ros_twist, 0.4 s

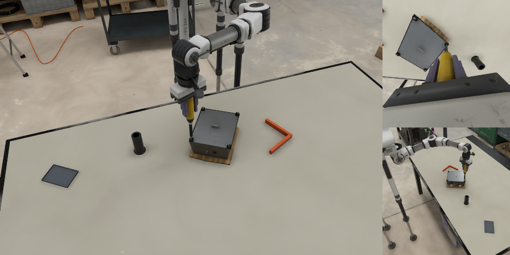R 776 -327 241, 1 1 -100, 34 -94 0, 30. Base. Camera 1526 -526 954, -67 18 -72, 30 95 -4

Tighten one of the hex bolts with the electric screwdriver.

twist: {linear: {x: 0.002, y: -0.002, z: -0.005}, angular: {x: 0.00, y: 0.00, z: 0.00}}
gripper: {position: 0.020}
cmd_vel: {linear: {x: 0.000, y: 0.000}, angular: {z: 0.000}}
